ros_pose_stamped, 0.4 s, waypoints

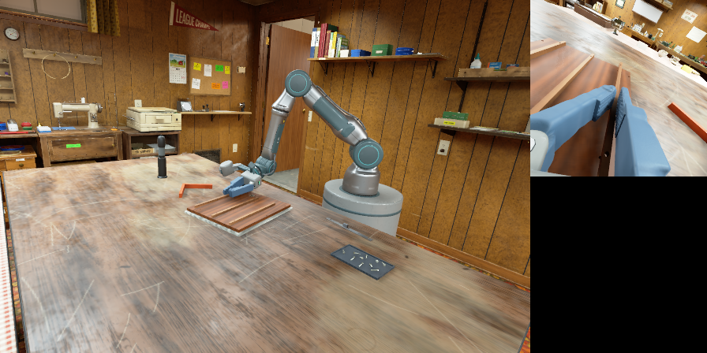R 548 -278 808, 94 16 -29, 20 -97 11, 6. Base. Camera 1202 640 1213, -65 -70 -28, -74 66 7
pose: {position: {x: 0.5477, y: -0.2783, z: 0.8082}, orientation: {x: -0.795, y: -0.114, z: -0.596, w: 0.013}}
gripper: {position: 0.0063}
base: {forward: 0.0000, left: 0.0000, turn_left: 0.000}

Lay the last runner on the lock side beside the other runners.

pose: {position: {x: 0.5479, y: -0.2766, z: 0.8023}, orientation: {x: -0.795, y: -0.114, z: -0.596, w: 0.014}}
gripper: {position: 0.0043}
base: {forward: 0.0000, left: 0.0002, turn_left: 0.000}
